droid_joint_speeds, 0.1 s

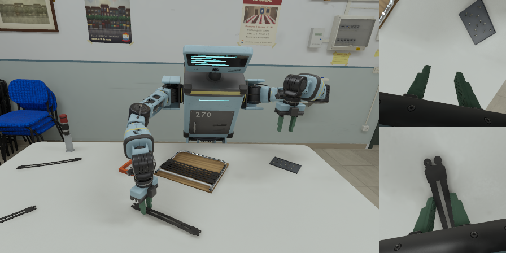R joints 115 27 -105 46 -81 75 136, 671 -309 21, -1 1 -100, -88 47 1, 27. L joints 136 61 -83 114 -74 105 -120, 441 296 273, 0 -2 -100, -7 100 -2, 44. Torso joints 366. Base. Camera 1350 -160 654, -92 2 -38, 1 100 2

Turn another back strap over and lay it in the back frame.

[0.08, 0.15, 0.19, 0.24, 0.15, 0.07, -0.52, 0.84, -0.09, 0.02, 0.02, -0.06, 0.12, -0.20, 0.84, 0.60, 0.000, 0.000, 0.000, 0.00]
